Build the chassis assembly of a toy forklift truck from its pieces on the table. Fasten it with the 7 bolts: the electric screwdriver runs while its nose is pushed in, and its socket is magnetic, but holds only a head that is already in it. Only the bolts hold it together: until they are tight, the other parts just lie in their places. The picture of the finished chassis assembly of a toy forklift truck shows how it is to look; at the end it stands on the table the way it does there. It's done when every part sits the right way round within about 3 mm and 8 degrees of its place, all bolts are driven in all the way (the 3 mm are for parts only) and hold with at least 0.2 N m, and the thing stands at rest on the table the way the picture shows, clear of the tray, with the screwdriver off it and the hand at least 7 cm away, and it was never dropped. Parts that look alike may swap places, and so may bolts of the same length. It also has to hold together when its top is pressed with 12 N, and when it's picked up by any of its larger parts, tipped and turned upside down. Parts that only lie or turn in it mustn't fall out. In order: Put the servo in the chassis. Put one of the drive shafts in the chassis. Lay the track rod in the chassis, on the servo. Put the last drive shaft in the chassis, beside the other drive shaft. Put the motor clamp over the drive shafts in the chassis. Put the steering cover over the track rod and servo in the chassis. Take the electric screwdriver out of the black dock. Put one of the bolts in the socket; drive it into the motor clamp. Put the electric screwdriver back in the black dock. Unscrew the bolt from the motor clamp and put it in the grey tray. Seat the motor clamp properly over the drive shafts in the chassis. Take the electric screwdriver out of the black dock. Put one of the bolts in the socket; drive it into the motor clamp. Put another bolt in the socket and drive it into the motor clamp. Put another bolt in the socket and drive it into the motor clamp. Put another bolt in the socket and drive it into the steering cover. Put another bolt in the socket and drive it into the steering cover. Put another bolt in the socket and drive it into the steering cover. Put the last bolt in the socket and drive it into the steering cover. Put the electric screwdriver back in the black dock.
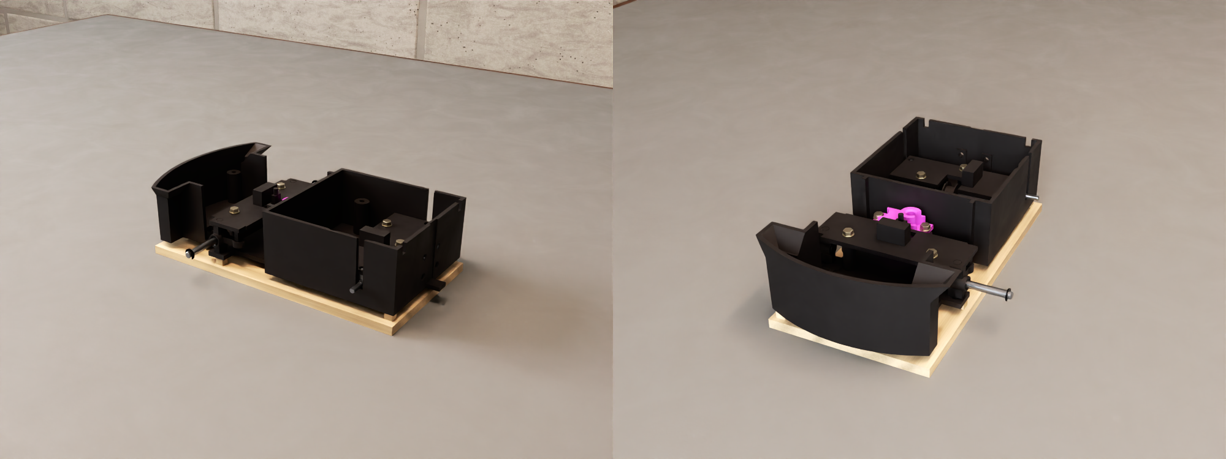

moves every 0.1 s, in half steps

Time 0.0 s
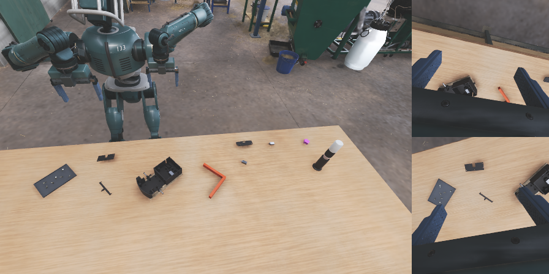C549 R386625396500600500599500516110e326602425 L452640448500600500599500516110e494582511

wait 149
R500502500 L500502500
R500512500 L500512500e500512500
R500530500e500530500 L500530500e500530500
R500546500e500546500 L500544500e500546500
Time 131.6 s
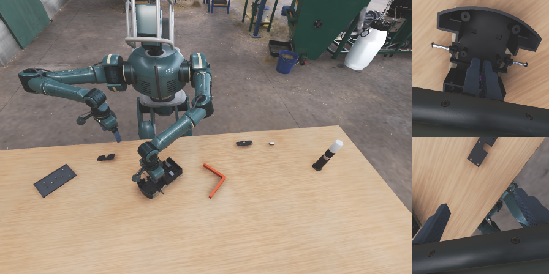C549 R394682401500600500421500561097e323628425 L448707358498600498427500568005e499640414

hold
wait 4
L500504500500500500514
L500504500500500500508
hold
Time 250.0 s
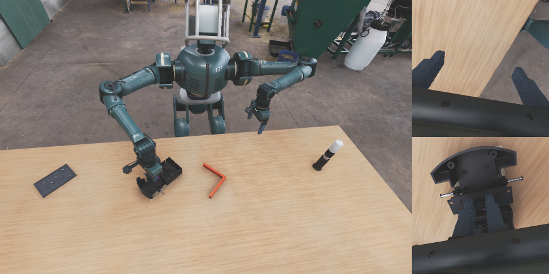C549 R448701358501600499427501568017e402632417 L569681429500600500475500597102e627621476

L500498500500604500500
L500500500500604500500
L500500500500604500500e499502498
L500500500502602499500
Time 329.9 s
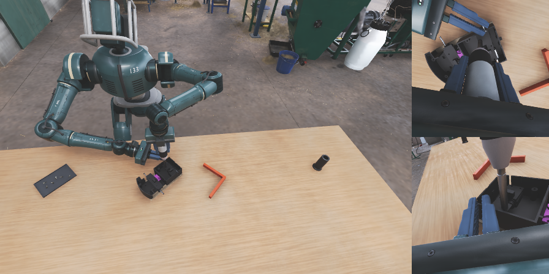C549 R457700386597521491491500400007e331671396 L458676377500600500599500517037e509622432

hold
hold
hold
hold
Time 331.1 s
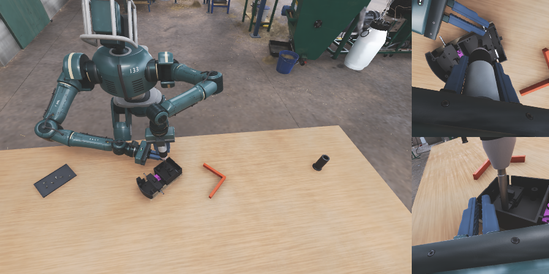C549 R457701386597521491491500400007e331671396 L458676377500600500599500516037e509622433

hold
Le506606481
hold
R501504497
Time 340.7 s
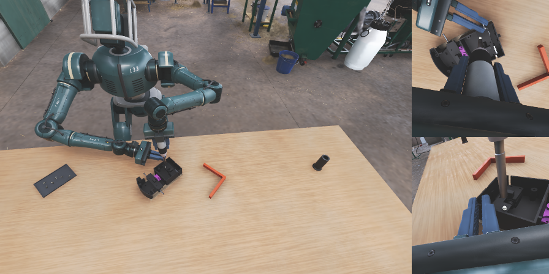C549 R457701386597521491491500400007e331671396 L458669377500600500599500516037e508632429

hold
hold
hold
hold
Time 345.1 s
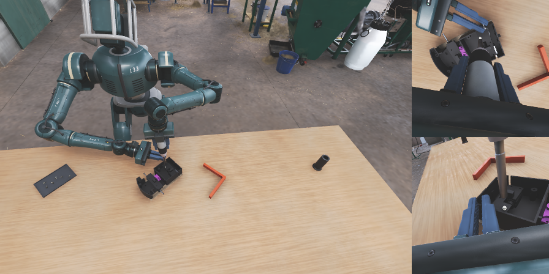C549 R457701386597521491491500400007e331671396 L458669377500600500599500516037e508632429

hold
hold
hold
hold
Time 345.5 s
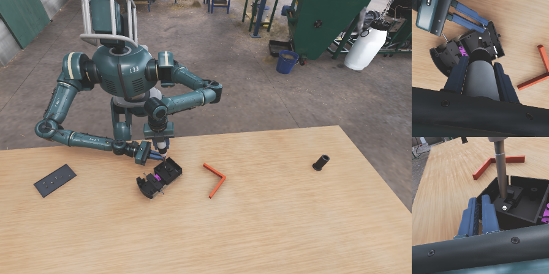C549 R457701386597521491491500400007e331671396 L458669377500600500599500516037e508632429

hold
hold
hold
hold
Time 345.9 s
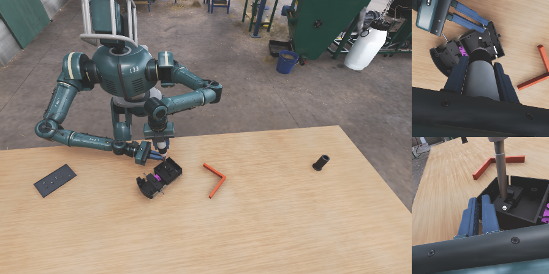C549 R457701386597521491491500400007e331671396 L458669377500600500599500516037e508632429

hold
hold
hold
hold
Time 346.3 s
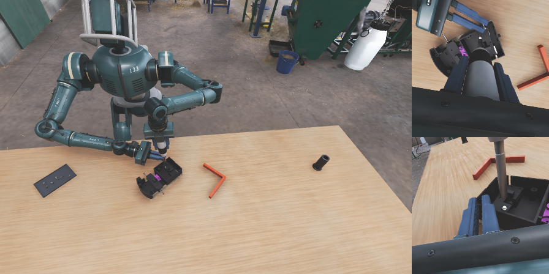C549 R457701386597521491491500400007e331671396 L458669377500600500599500516037e508632429

hold
hold
hold
hold
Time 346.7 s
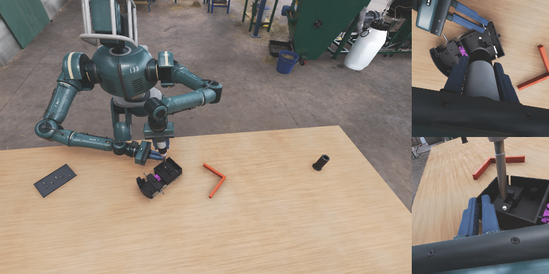C549 R457701386597521491491500400007e331671396 L458669377500600500599500516037e508632429

hold
hold
hold
hold
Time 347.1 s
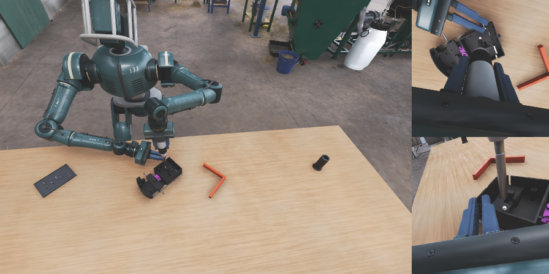C549 R457701386597521491491500400007e331671396 L458669377500600500599500516037e508632429

hold
hold
hold
hold
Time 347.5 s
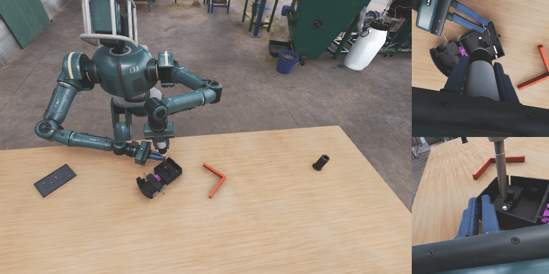C549 R457701386597521491491500400007e331671396 L458669377500600500599500516037e508632429

hold
hold
hold
hold
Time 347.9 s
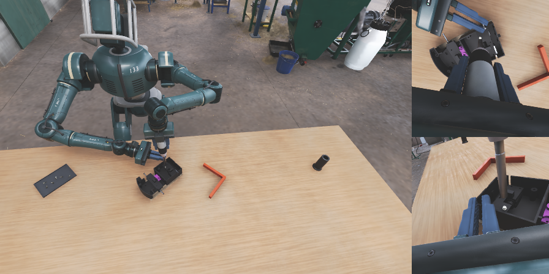C549 R457701386597521491491500400007e331671396 L458669377500600500599500516037e508632429

hold
hold
hold
hold
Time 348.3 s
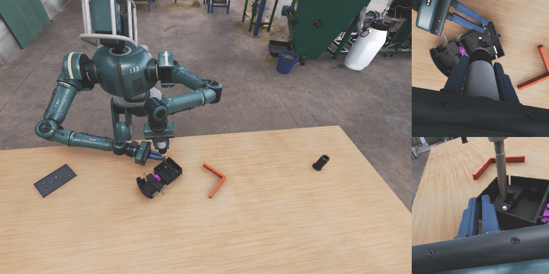C549 R457701386597521491491500400007e331671396 L458669377500600500599500516037e508632429

hold
hold
hold
hold
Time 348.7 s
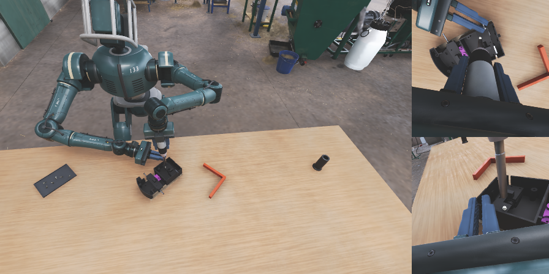C549 R457701386597521491491500400007e331671396 L458669377500600500599500516037e508632429

hold
hold
hold
hold
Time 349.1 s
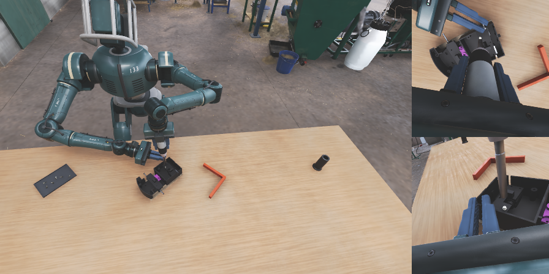C549 R457701386597521491491500400007e331671396 L458669377500600500599500516037e508632429

hold
hold
hold
hold
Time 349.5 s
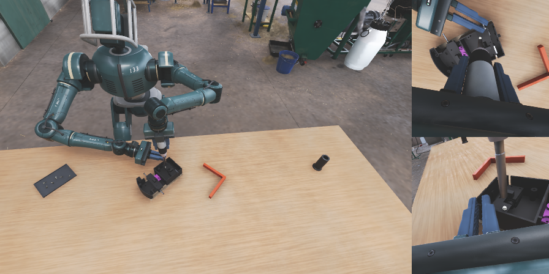C549 R457701386597521491491500400007e331671396 L458669377500600500599500516037e508632429

hold
hold
hold
hold
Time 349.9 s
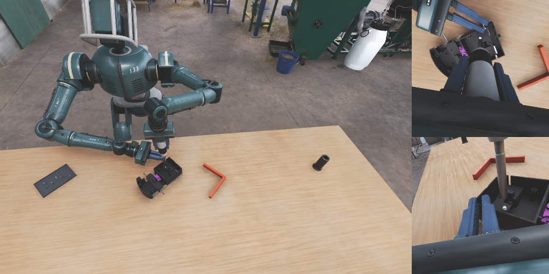C549 R457701386597521491491500400007e331671396 L458669377500600500599500516037e508632429

hold
hold
hold
hold
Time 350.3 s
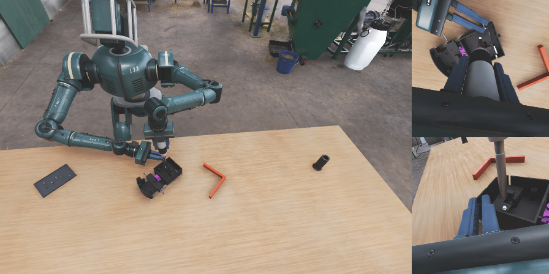C549 R457701386597521491491500400007e331671396 L458669377500600500599500516037e508632429

hold
hold
hold
hold
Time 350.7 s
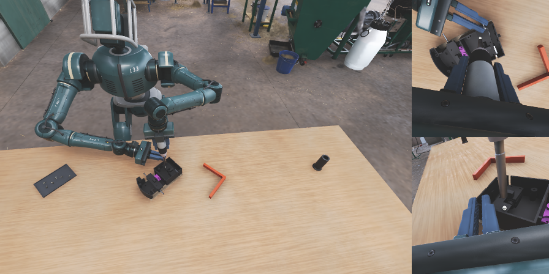C549 R457701386597521491491500400007e331671396 L458669377500600500599500516037e508632429

hold
hold
hold
hold
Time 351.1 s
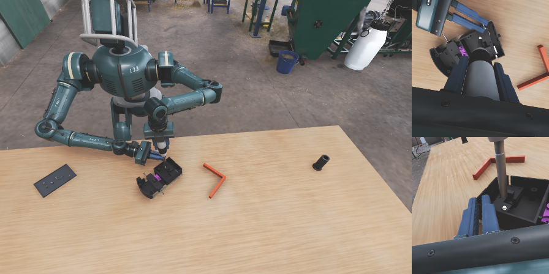C549 R457701386597521491491500400007e331671396 L458669377500600500599500516037e508632429

hold
L501500497
L508502489
L516506478
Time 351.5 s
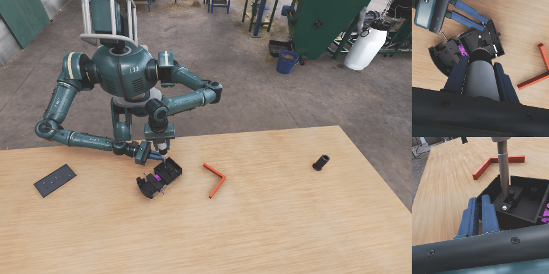C549 R457701386597521491491500400007e331671396 L459669375500600500599500516037e508632429

L520508469
L517512468
L513516477
L508518489
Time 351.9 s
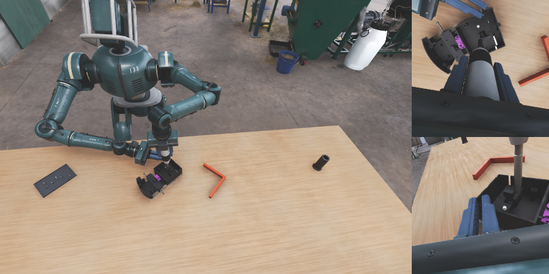C549 R457701386597521491491500400007e331671396 L462673370500600500599500516037e507634428

L504514498
L503508501
L501502502
L501500502
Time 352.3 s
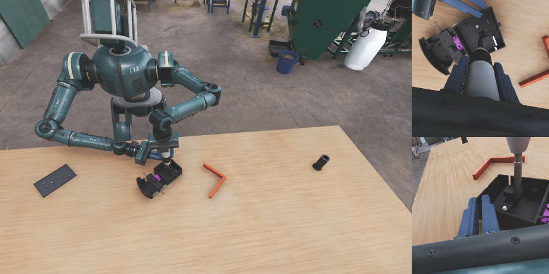C549 R457701386597521491491500400007e331671396 L462675370500600500599500516037e507635428

L502498504
hold
hold
L502498504
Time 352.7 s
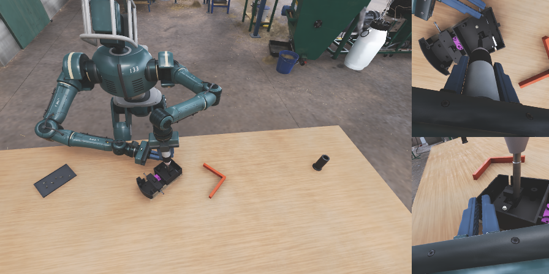C549 R457701386597521491491500400007e331671396 L463675370500600500599500516037e508635429

hold
L504498503
hold
hold
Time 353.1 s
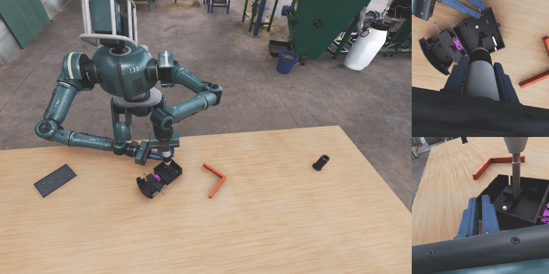C549 R457701386597521491491500400007e331671396 L463675370499600499599501516037e508635429

hold
hold
hold
hold
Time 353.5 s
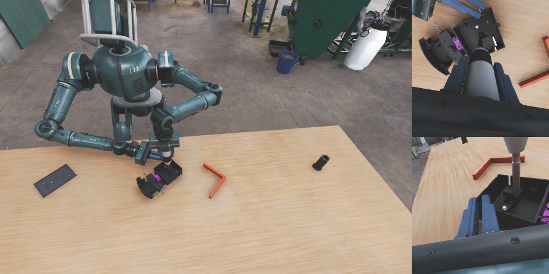C549 R457701386597521491491500400007e331671396 L463675370499600499599501516037e508635429

hold
hold
hold
hold
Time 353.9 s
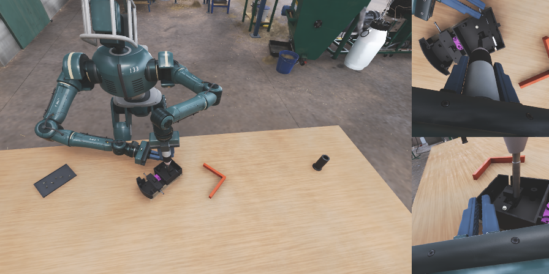C549 R457701386597521491491500400007e331671396 L463675370499600499599501516037e508635429

hold
hold
hold
hold
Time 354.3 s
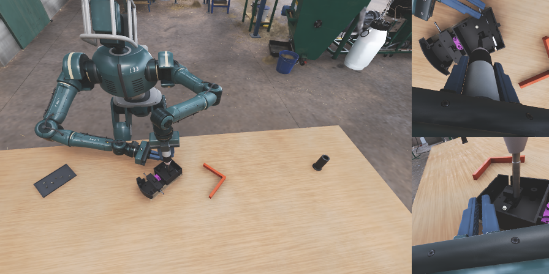C549 R457701386597521491491500400007e331671396 L463675370499600499599501516037e508635429

hold
hold
hold
hold
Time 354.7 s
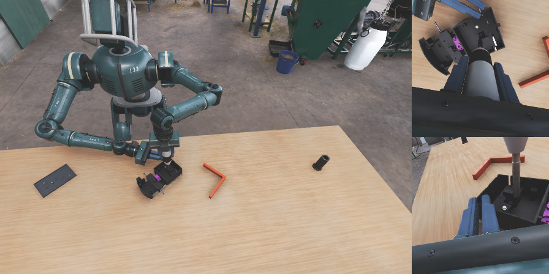C549 R457701386597521491491500400007e331671396 L463675370499600499599501516037e508635429

hold
hold
hold
hold
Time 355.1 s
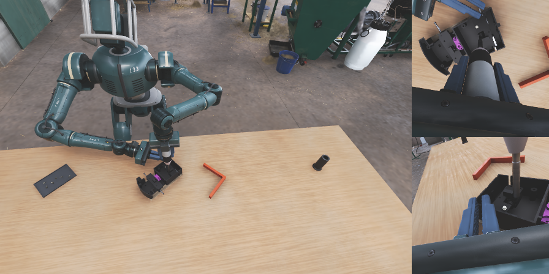C549 R457701386597521491491500400007e331671396 L463675370499600499599501516037e508635429

hold
hold
hold
hold
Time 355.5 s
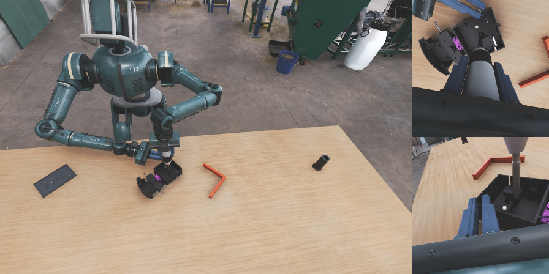C549 R457701386597521491491500400007e331671396 L463675370499600499599501516037e508635429

hold
hold
hold
hold
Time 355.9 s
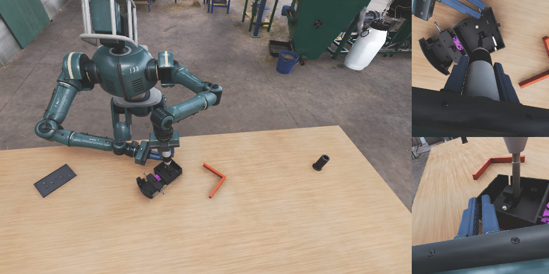C549 R457701386597521491491500400007e331671396 L463675370499600499599501516037e508635429

hold
hold
hold
hold
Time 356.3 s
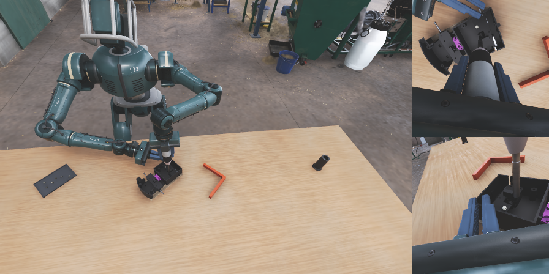C549 R457701386597521491491500400007e331671396 L463675370499600499599501516037e508635429

hold
hold
hold
hold
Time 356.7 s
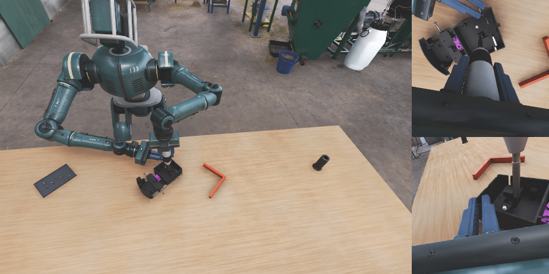C549 R457701386597521491491500400007e331671396 L463675370499600499599501516037e508635429

hold
hold
hold
hold
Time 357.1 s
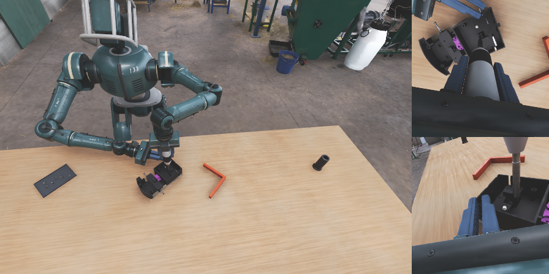C549 R457701386597521491491500400007e331671396 L463675370499600499599501516037e508635429

hold
hold
hold
hold
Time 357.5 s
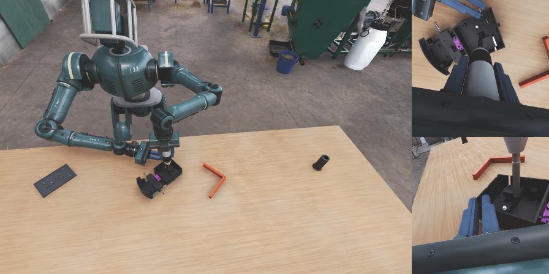C549 R457701386597521491491500400007e331671396 L463675370499600499599501516037e508635429

hold
L500498500
R499506498 L496496497
L496490497
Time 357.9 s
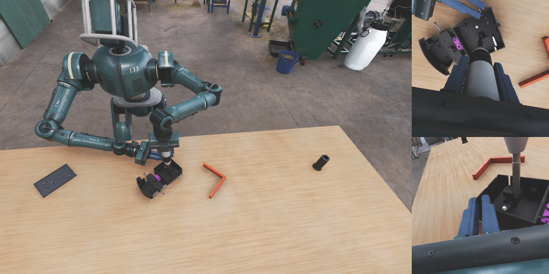C549 R457701386598520491491500400007e331671396 L462674370500600500599500516037e508635429

R499508498 L496482497
L492480506
R498510501 L484486522
L480494531
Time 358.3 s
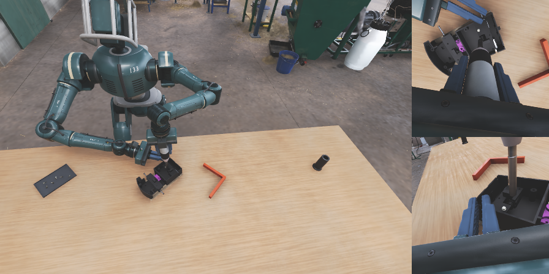C549 R457701386598520491491500400007e331672396 L461672372500600500599500516037e508634428

L480498531
R497510499 L484504522
L490510512
L496508502
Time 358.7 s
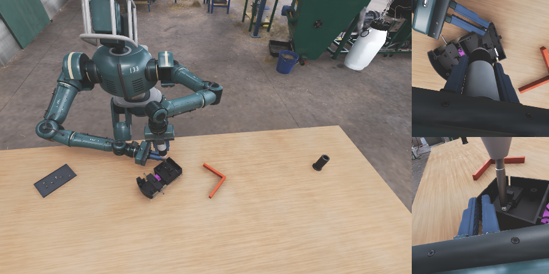C549 R457701386598520491491500400007e331672396 L457673377500600500599500516037e509634429

L500502500
hold
hold
hold
